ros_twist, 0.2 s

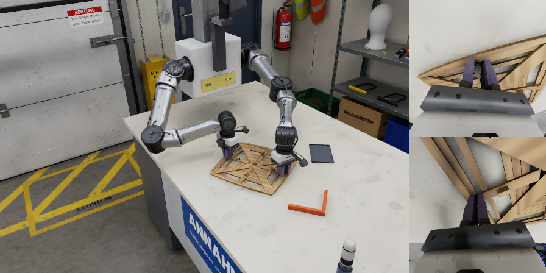R 417 -162 29, 0 0 -100, 98 19 0, 5. L 657 -42 29, 0 0 -100, -7 -100 0, 17. Base. Camera 1524 -851 896, -77 40 -51, 49 87 -6

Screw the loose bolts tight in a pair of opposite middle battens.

right_twist: {linear: {x: 0.001, y: 0.001, z: 0.005}, angular: {x: 0.01, y: 0.01, z: -0.08}}
right_gripper: {position: 0.017}
left_twist: {linear: {x: 0.000, y: -0.002, z: 0.000}, angular: {x: 0.00, y: 0.00, z: 2.19}}
left_gripper: {position: 0.017}
cmd_vel: {linear: {x: 0.000, y: 0.000}, angular: {z: 0.00}}
